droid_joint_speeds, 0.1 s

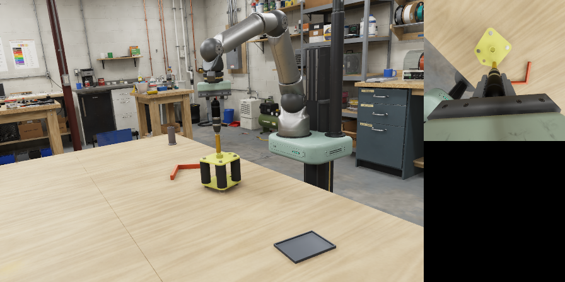R joints -28 24 -15 87 6 69 132, 552 154 237, 0 0 -100, 87 -50 0, 30. Torso joints 429. Base. Camera 1103 1093 426, -47 -85 -24, -86 50 -7

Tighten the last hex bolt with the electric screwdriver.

[0.00, -0.02, 0.00, 0.06, 0.00, -0.03, -0.01, 0.99, 0.000, 0.000, 0.000, 0.00]
